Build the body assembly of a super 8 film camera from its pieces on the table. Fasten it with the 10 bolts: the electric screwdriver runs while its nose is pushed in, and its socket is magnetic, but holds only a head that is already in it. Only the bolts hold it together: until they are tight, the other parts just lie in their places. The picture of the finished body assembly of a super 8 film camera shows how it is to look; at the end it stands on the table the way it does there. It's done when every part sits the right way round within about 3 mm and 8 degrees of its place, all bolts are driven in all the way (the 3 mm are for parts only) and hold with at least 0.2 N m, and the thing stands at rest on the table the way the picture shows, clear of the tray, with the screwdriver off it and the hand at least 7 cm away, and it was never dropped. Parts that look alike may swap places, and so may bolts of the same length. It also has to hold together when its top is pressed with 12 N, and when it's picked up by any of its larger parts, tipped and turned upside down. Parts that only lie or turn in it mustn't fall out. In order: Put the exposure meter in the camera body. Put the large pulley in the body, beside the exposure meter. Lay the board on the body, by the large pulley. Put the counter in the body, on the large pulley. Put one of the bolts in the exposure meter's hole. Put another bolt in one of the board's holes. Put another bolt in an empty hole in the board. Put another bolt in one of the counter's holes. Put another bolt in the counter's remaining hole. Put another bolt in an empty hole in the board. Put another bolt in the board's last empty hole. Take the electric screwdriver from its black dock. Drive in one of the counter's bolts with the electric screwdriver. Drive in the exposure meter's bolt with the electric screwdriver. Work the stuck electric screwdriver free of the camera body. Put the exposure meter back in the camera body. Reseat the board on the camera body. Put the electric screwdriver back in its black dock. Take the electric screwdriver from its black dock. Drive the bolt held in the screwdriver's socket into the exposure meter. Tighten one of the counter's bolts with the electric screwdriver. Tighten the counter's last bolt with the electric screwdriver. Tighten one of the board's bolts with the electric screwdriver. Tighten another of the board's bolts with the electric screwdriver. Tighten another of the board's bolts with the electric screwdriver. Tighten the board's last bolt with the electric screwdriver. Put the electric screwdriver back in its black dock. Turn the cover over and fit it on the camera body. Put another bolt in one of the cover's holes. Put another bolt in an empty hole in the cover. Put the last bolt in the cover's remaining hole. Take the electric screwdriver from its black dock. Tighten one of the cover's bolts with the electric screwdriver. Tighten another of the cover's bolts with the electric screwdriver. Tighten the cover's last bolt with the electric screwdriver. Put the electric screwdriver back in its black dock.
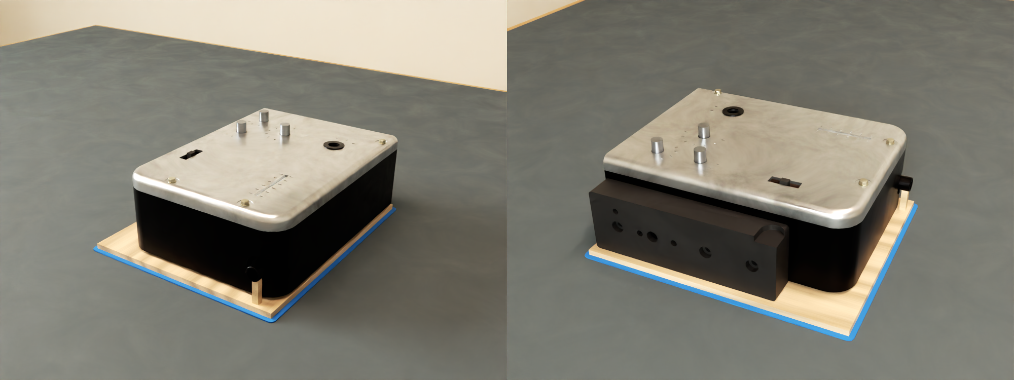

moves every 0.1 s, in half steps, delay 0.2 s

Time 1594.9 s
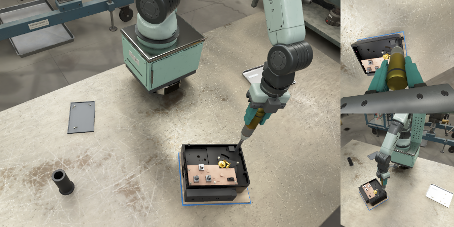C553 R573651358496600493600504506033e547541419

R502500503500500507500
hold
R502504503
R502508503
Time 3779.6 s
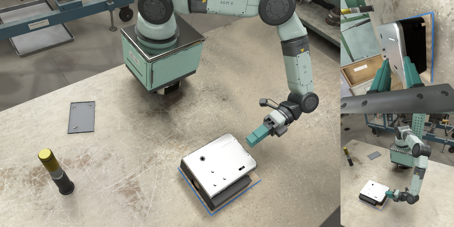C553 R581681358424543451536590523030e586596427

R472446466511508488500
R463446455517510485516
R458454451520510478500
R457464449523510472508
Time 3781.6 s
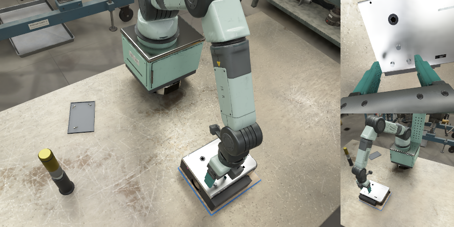C553 R550682326500600500584500554070e526564377

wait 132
R500504500
R500520500
R500530500
R500526500
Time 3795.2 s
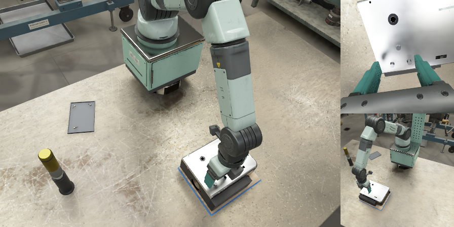C553 R550683326500600500584500554070e526564376

R500514500
R500508500
R500506500
hold
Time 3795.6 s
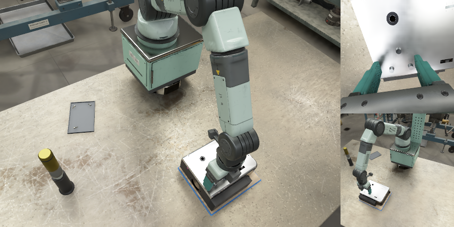C553 R550688326500600500584500554070e527568375

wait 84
R500500500
R498494501
R498486501
R494480501500500500492
R479484504501504502500
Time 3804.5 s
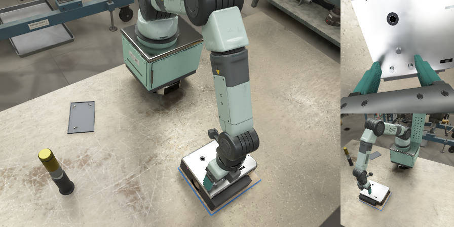C553 R550687326500600500584500554070e527567375

R458490505502506503483
R434496511505510504500
R415496515506514506491
R404496520506516506500
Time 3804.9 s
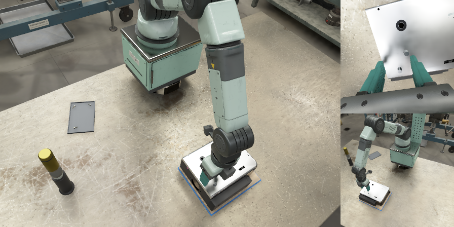C553 R543684327499600501586501552053e524564376

R398498521508518505492
R396498527508518505500
R399498530508518505491
R399500534508518505500
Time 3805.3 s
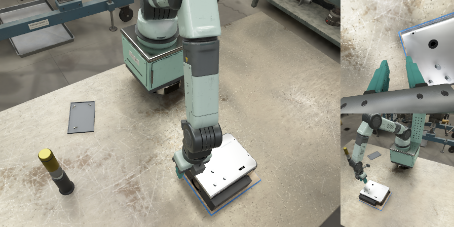C553 R523683331495600506591502541036e515561376

R398502537508518505492
R399502542507520503500
R406502542508520502491
R403502544508520502500
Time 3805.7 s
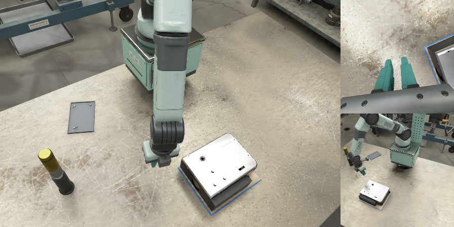C553 R501684339494599512596503528019e505558376

R404504546507518500500
R408506550506518501500
R412506552506520501500
R412506552507522500500
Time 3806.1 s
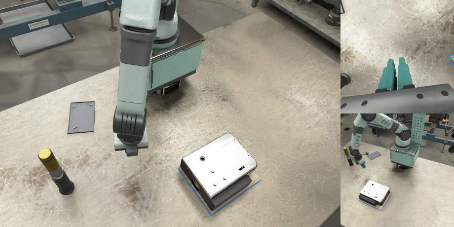C553 R477685350495598519599502512010e490556378

R413508554506522499500
R415510557504520500500
R415510560504520500500
R421510558504522500500
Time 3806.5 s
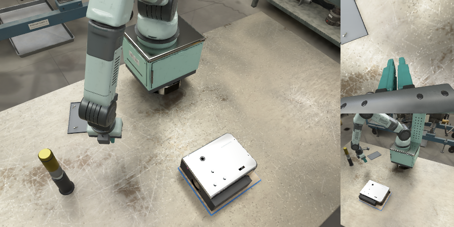C553 R458686362499597523600502496010e477556380

R422512560504522500500
R426512560504522500500
R427514564504524500500
R431514564503522498500
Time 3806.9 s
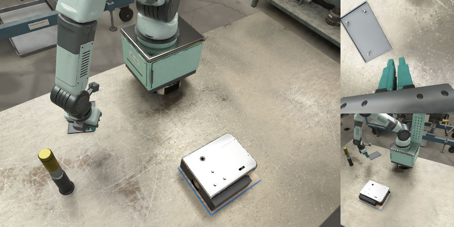C553 R443688373503597526598501482010e467558383

R432514566503522498500
R437516565503524498500
R440518566502524499500
R445516563502522499500
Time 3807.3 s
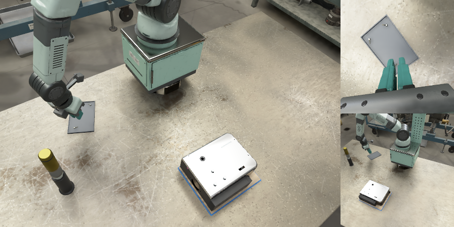C553 R429692387509596527594501466010e454561388

R454514555502520499500
R468510539500514500500
R480508524500508500500
R491508512
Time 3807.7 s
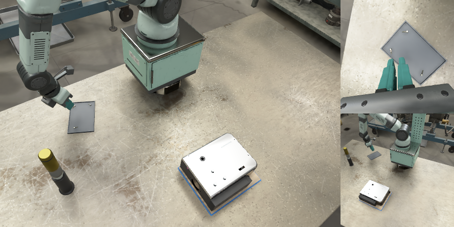C553 R417695400515595526587500451010e443565395

R498508504
R500506500
R500504500
hold
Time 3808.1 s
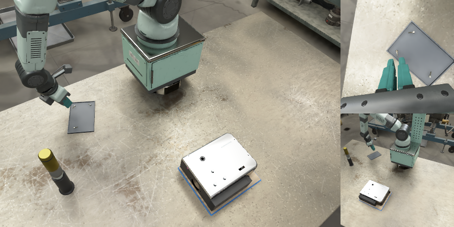C553 R416697402515595526586500449010e440566396

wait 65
R502502503
R506504510500502500500
R515508521
R522512531500502500500
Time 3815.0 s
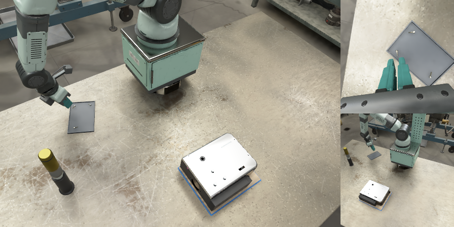C553 R416697402515595526586500449010e440567396

R520520532
R515524524
R508526514
R503524505
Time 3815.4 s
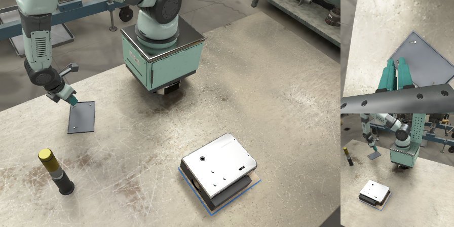C553 R420700408516595526585500448010e438567398

R500518500
R500512500
hold
hold
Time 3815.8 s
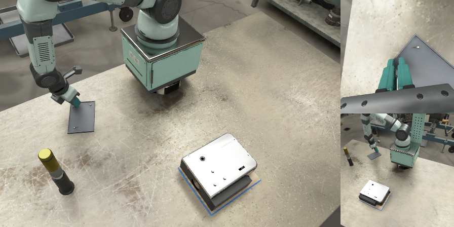C553 R421705410516595526585500448010e436571397

hold
R500500500500500500490
hold
hold
hold
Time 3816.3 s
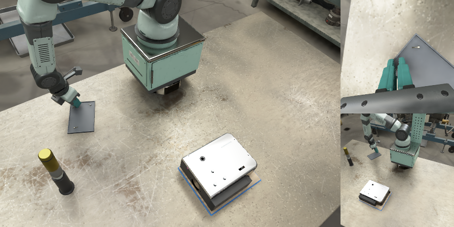C553 R421706410516595526585500448006e436572397

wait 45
R500498500
R500494500
R500486500
R501478497500502500500
R507474489497504499500
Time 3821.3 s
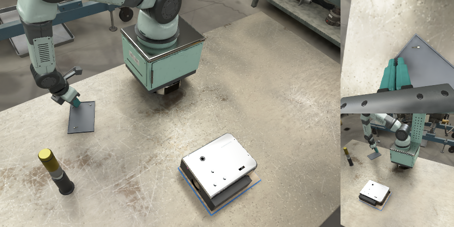C553 R421705410516595526585500448006e436571397

R519478474490506499500
R532478457482510494500
R546474441478516490500
R558472431476520484500
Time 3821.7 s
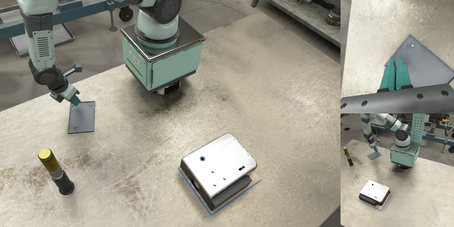C553 R424700406517596520584497445006e438564401

R566470424476520480500
R571470425480520475500
R574472426481520469500
R578474428486520466500
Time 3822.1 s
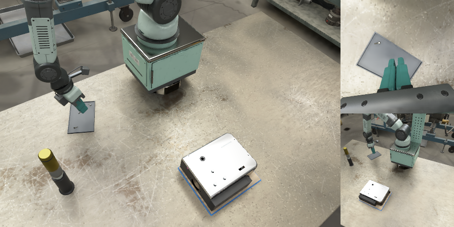C553 R434694393528596504575480437006e437560407

R582474431490518461500
R586474435496516460500
R589476438501514457500e481536488
R592478440508510455500
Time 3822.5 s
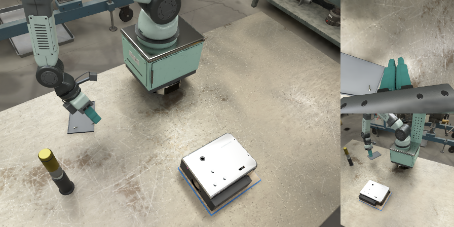C553 R453688376552585488556456430006e433562410

R591478446512508455500
R595480448518506453500
R597480452523504453500
R597482456526500455500
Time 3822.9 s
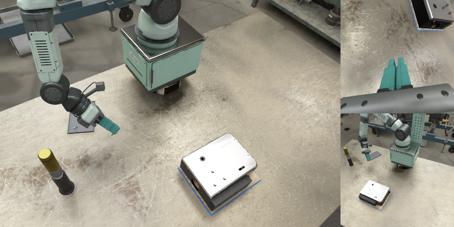C553 R470684365573567488537447424006e431569405

R601484458533496454500
R602484463536492456500
R602486467540488459500
R602488472544484461500e542588434
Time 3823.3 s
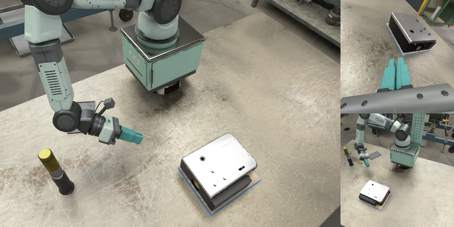C553 R495679354593536501518456412006e435587388

R601490477548482463500
R597490482547480466500
R586492487541480472500
R561498493532484483500
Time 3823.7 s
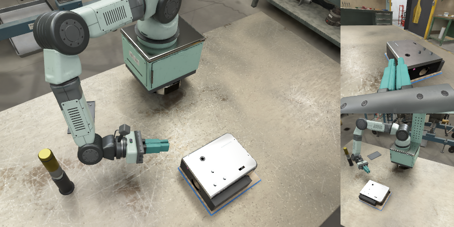C553 R514677349598509518520479404006e443601377

R540506496521488489500
R518514498508496495500
R507520500503500498500
R500522500
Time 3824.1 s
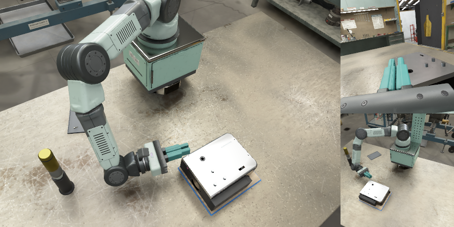C553 R528677347595489531531499405006e454614369

R500516500
R500508500
hold
hold
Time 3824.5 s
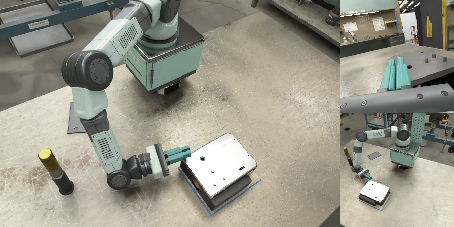C553 R529681347594487530531500405006e456619369

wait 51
R502502499
R502504499
R502504499
hold
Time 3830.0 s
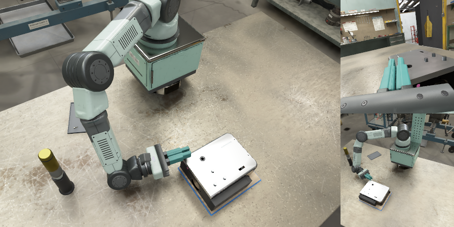C553 R529681347594487530531500405006e456619369

R500502500
hold
hold
hold
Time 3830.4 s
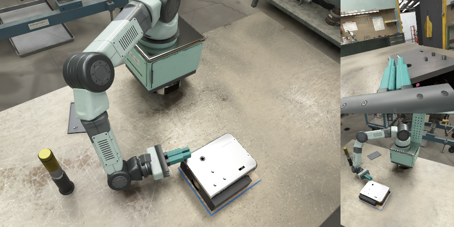C553 R529682347594487530531500405006e456620369

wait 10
R500500500498500501500
R500500500497500502500
R500502500
R500504500
R500504500
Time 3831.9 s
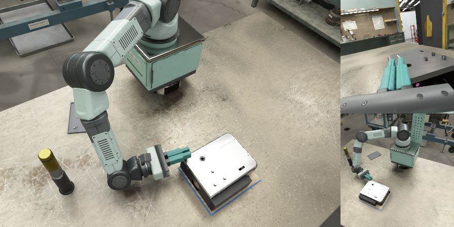C553 R529682347595489531531499405006e456619369

R500504500
R500504500
R500504500
hold
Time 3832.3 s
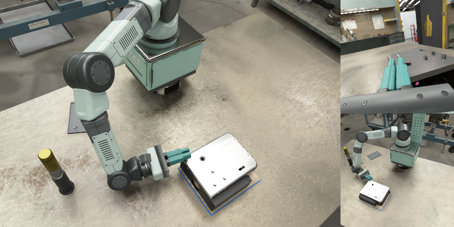C553 R529683347595489531531499405006e456620369

hold
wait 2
Re517490489
hold
hold
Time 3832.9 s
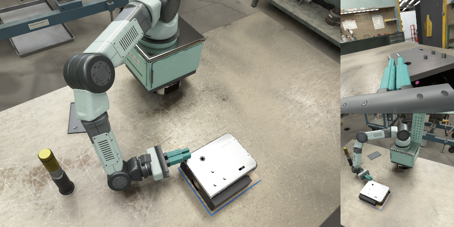C553 R529683347595489531531499405006e457619368

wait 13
R500500500500500500514
R500500500500500500504
hold
hold
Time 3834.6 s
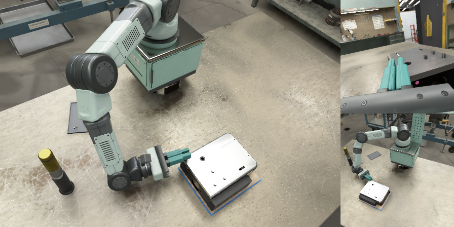C553 R529683347595489531531499405006e458619367

hold
hold
hold
hold
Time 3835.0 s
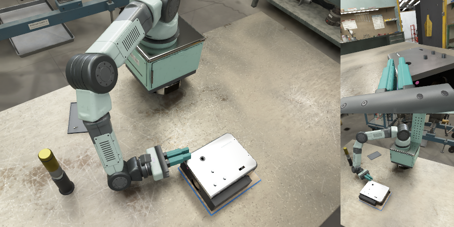C553 R529683347595489531531499405010e458619367

hold
hold
hold
hold
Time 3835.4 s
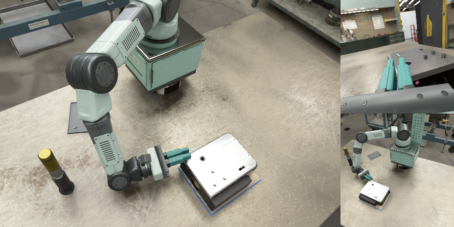C553 R529683347595489531531499405010e458619367

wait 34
R500496500
R500490500
R498484501501500502500
R496480500502500503500
